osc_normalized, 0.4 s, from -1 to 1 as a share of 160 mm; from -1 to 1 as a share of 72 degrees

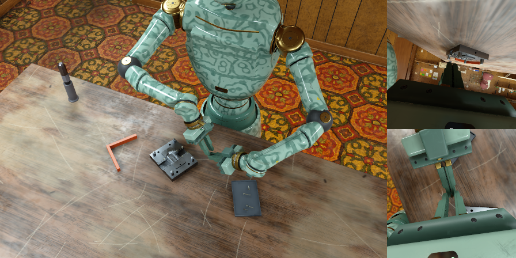R 507 86 107, 11 47 -88, 98 -22 1, 15. L 510 102 79, -17 -86 -48, 98 -20 0, 2. Base. Camera 1304 407 1279, -57 -27 -77, -41 91 -2

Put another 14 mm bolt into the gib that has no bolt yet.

[0.001, 0.017, -0.029, 0.000, 0.000, 0.000, 0.73, 0.000, 0.000, 0.000, 0.000, 0.000, 0.000, 0.99, 0.000, 0.000, 0.000]
